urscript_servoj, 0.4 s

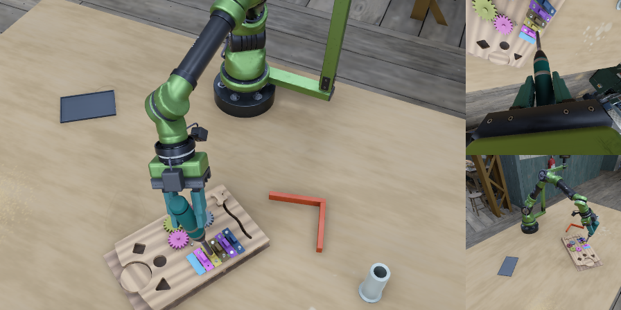R joints -35 29 -40 88 -117 -62 162, 528 121 208, 37 32 -87, -28 93 22, 37. Camera 936 397 993, -57 -26 -78, -42 91 0
servoj([-0.6161, 0.5043, -0.6972, 1.5312, -2.0434, -1.0814, 2.8308])
rq_move(155)

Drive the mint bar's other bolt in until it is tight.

servoj([-0.8881, 0.3238, -0.8441, 1.8123, -2.2990, -0.7348, 2.7375])
rq_move(255)
